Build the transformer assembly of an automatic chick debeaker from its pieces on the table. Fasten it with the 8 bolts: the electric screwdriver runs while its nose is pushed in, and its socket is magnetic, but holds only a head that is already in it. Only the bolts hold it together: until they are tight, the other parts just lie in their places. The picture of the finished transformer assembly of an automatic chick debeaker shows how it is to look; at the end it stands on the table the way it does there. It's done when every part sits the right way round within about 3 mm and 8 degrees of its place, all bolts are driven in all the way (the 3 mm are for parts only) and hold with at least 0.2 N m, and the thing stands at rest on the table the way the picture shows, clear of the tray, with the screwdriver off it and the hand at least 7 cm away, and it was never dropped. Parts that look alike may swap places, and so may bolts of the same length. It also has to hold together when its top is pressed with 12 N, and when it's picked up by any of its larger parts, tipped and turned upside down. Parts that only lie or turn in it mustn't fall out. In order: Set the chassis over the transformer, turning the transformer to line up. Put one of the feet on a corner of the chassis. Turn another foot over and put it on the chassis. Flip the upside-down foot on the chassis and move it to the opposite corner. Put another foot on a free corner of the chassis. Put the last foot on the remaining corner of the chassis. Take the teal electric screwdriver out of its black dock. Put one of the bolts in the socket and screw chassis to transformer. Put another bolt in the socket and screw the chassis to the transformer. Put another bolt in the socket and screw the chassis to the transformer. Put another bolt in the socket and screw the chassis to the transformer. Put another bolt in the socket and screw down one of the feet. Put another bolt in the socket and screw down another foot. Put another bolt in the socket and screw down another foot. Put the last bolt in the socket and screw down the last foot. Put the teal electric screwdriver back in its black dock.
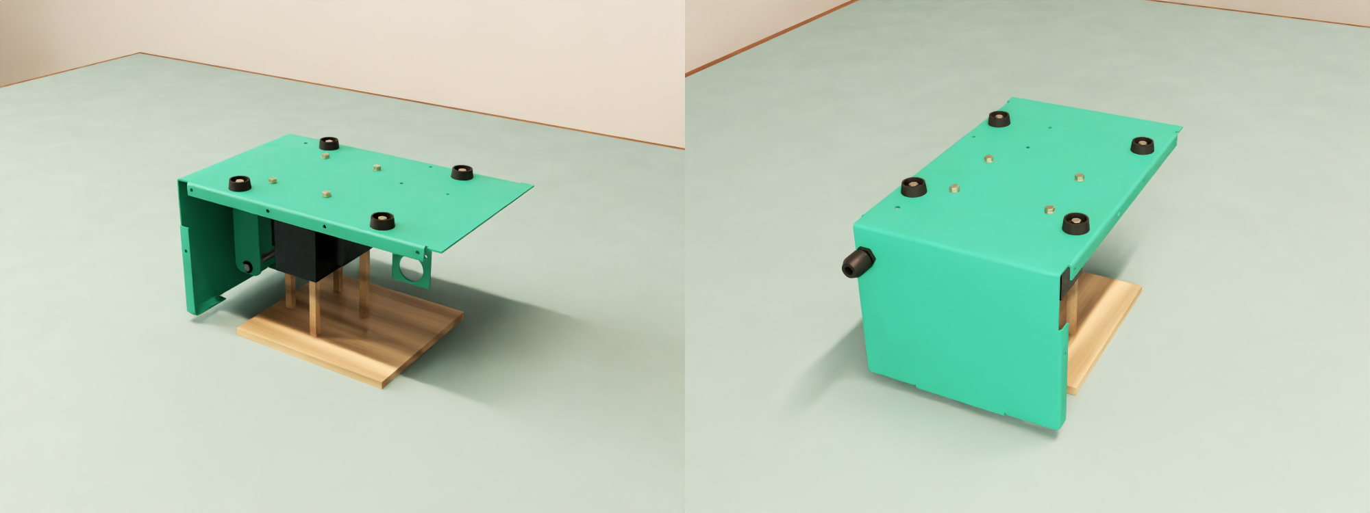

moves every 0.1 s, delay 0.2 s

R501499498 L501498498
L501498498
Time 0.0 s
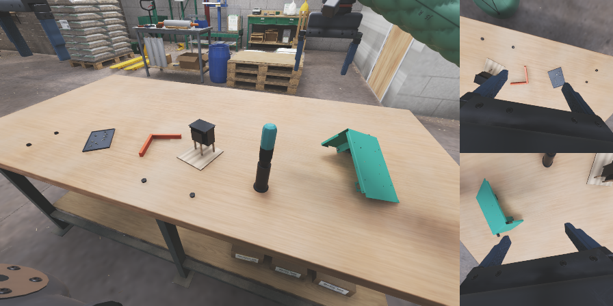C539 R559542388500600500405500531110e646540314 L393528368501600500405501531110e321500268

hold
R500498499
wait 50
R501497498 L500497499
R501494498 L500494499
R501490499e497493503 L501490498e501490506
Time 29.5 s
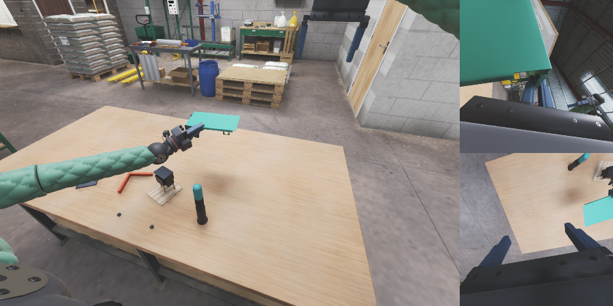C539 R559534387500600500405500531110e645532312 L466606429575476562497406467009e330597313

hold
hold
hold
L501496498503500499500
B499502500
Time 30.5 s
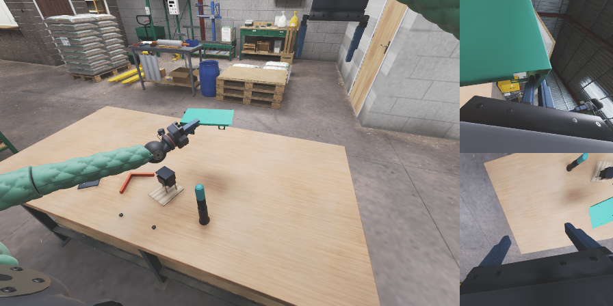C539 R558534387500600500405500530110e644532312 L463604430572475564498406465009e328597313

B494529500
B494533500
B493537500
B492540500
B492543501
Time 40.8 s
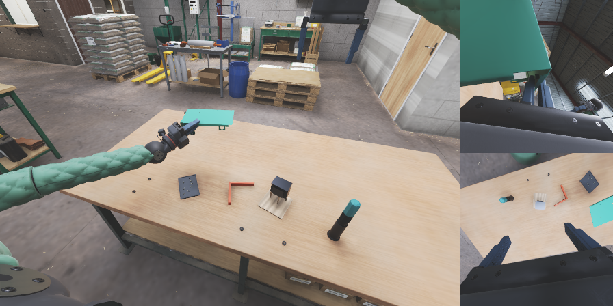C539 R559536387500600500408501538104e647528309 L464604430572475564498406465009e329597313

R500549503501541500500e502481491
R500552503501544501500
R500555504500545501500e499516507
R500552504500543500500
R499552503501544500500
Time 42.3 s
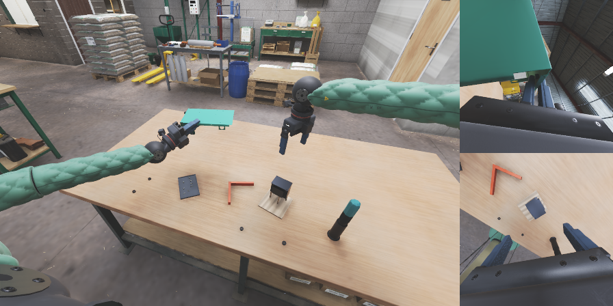C539 R556619395500600499591500541104e649545310 L464605430572475564498406465009e329597313

R500551505501544500500e488528512
R500549505500542500500
R500544504500538500500
R499532502501529500500
R500522500501519500500
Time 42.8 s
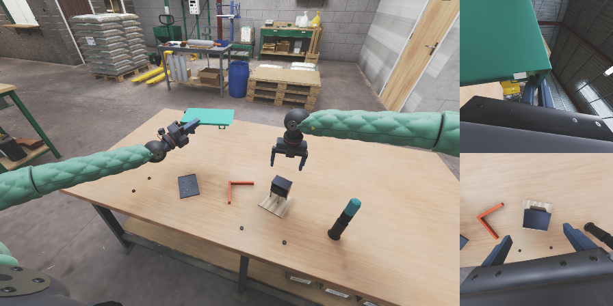C539 R556645398500600499593500463104e645557315 L464603430572475564498406466009e329597313

R500509499501509500500
hold
hold
R501498499
hold
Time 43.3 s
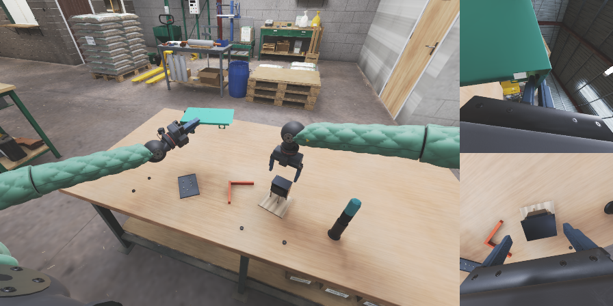C539 R555654398500600500581500442104e644561315 L464603430572475564498406465009e329597313

hold
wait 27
R501499498
R501503496
R501508495
R500514493500501500500
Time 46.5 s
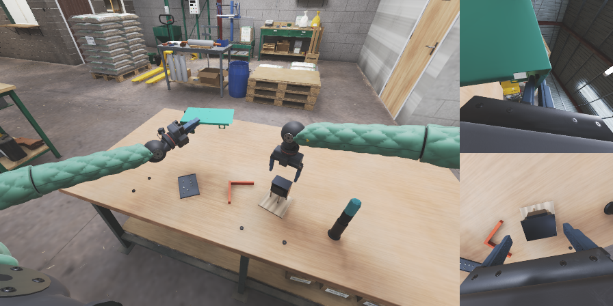C539 R555654398500600500582500442104e645561315 L464603430572475564498406465009e329597313

R500518493
R500520494
R501519496
R501516498
R501514498
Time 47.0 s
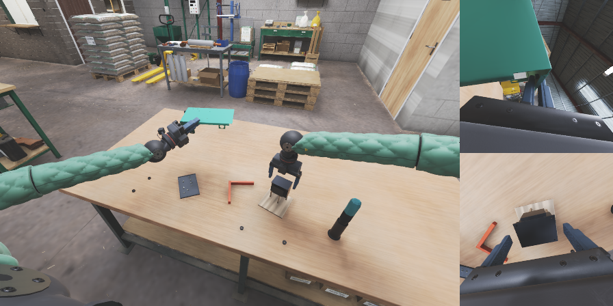C539 R555664396500600500581500441104e644566315 L464603430572475564498406465009e329597313

R501513498
R501511498
R501511499
R501511499
R501509499
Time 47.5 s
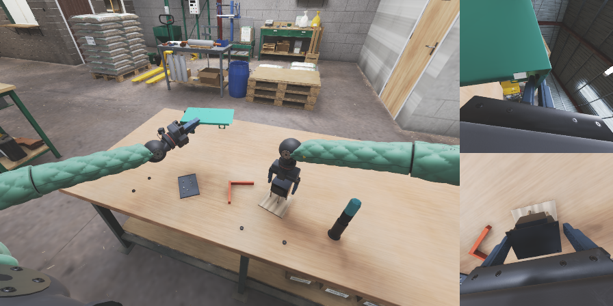C539 R556672396500600500581500441104e644571315 L464603430572475564498406465009e329597313

R500505498
hold
hold
R500498499500500500460
R501498499500500500460
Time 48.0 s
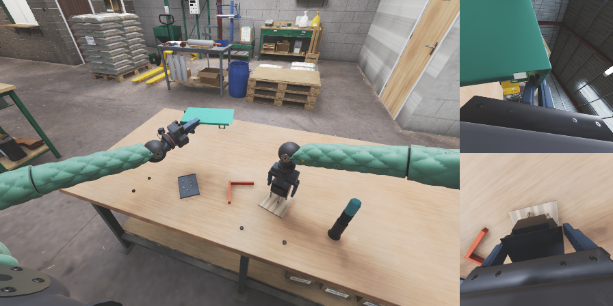C539 R556675396500600500581500441104e643573315 L464603430572475564498406465009e329597313

R501498499500500500460
R501499498500500500460
R501499498500500500490
R501498498500500500490
R501498498500500500490
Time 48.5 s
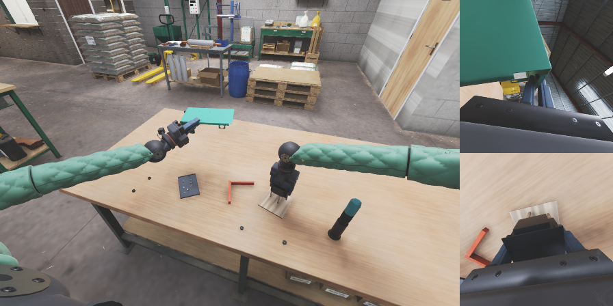C539 R556675396500600500581500441079e643573315 L464603430572475564498406465009e329597313

hold
hold
hold
hold
hold
hold
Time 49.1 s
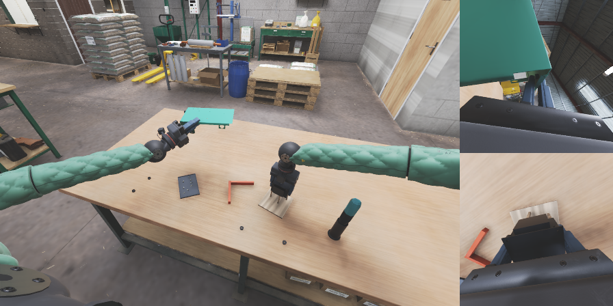C539 R556675396500600500581500441079e643573315 L464603430572475564498406465009e329597313

hold
R500498499
R499498500500497500500
R498498500500492500500e492500507
R497497501500484500500
R496497501500476500500
R495497501500472500500
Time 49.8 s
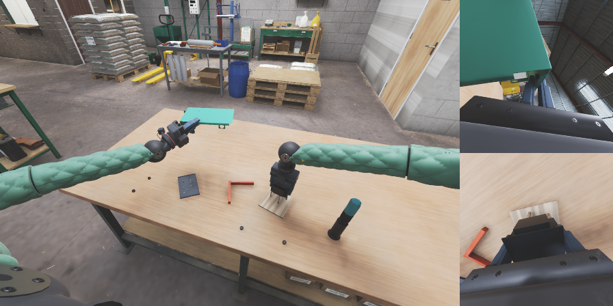C539 R555674396500600500585500447079e642571316 L464602430572475564498406465009e329597313

R495496501500471500500
R495496499500472500500
R495496499500470500500
R494496499500470500500e490499508
R494496499500471500500
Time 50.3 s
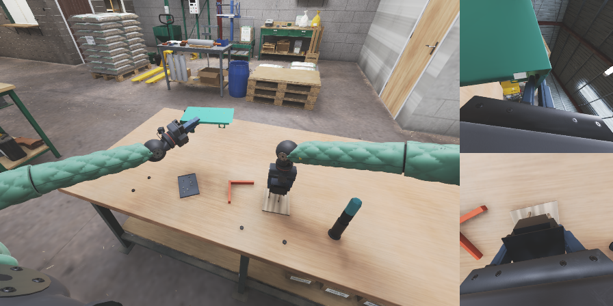C539 R553674397500600500599500490079e640570318 L464602430572475564498406465009e329596312

R494496498500471500500
R495496497500470500500
R495496496500470500500
R496496496500471500500
R497496496500470500500e492500505
